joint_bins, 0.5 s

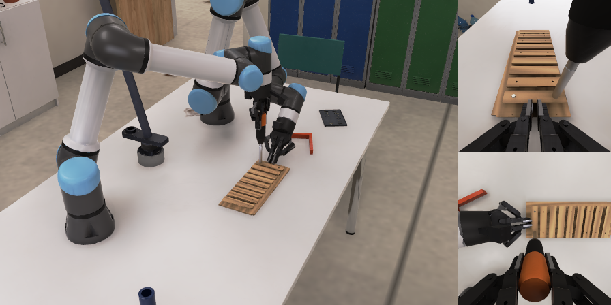R joints 47 22 87 109 90 48, 392 135 194, 2 2 -100, -2 -100 -2, 33. L joints -11 15 143 144 42 72, 430 170 32, -2 -76 -65, -100 2 0, 8. Camera 1014 -1300 1013, -40 76 -52, 89 45 -2

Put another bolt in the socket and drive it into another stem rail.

128 125 120 117 128 128 44 128 127 128 127 128 128 27
